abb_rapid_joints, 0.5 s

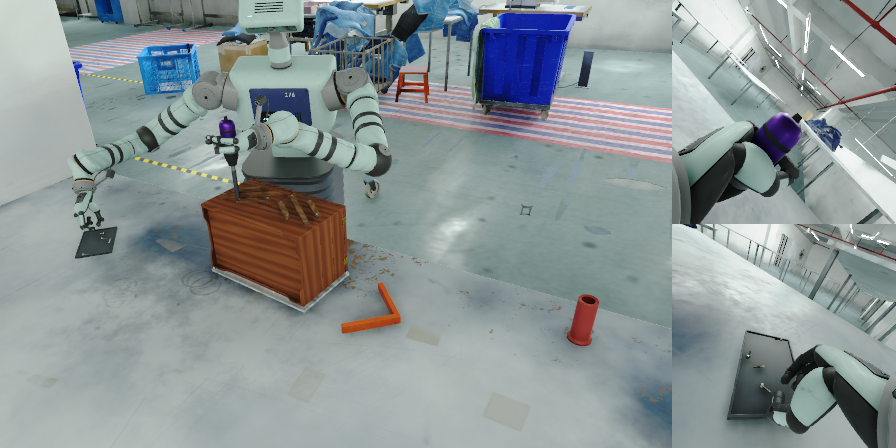R joints 3 55 20 91 94 -71 22, 468 -507 19, 6 34 -94, 99 -16 0, 5, tips 14 27 91, 15 51 92, 5 37 62. L joints 68 30 -35 101 27 -45 146, 631 -51 357, 27 -96 6, -96 -27 3, 0, tips 11 -38 96, 17 -26 97, 5 -37 69. Torso joints 180. Base. Camera 1683 390 750, -86 -13 -49, -13 99 -4
T_ROB_R: MoveAbsJ [3.1,55.2,19.6,91.1,93.6,-70.7,22.2], vmax, fine, tool0;
T_ROB_R: g_MoveTo 4.6;
T_ROB_R: Set_thumb [14.5,26.9,90.6];
T_ROB_R: Set_index [15.2,51.4,91.6];
T_ROB_R: Set_middle [4.8,36.9,62.3];
T_ROB_L: MoveAbsJ [67.9,30.1,-34.6,100.9,26.7,-45.0,145.9], vmax, fine, tool0;
T_ROB_L: g_MoveTo 0.0;
T_ROB_L: Set_thumb [11.0,-37.6,96.4];
T_ROB_L: Set_index [17.1,-26.2,97.2];
T_ROB_L: Set_middle [4.8,-36.7,68.5];
Set_torso [179.5];
Set_base [0.0,0.0,0.0];

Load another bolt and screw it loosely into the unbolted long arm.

T_ROB_R: MoveAbsJ [3.1,55.1,19.6,91.0,93.6,-70.7,22.1], vmax, fine, tool0;
T_ROB_R: Set_thumb [14.4,27.3,90.8];
T_ROB_R: Set_index [14.3,51.2,91.5];
T_ROB_R: Set_middle [4.7,36.9,62.4];
T_ROB_L: MoveAbsJ [69.3,31.0,-35.1,101.2,27.6,-45.8,147.1], vmax, fine, tool0;
T_ROB_L: Set_thumb [25.0,-52.7,90.3];
T_ROB_L: Set_index [21.1,-9.4,83.4];
T_ROB_L: Set_middle [5.1,-36.3,62.0];
Set_base [0.0,-0.1,0.0];
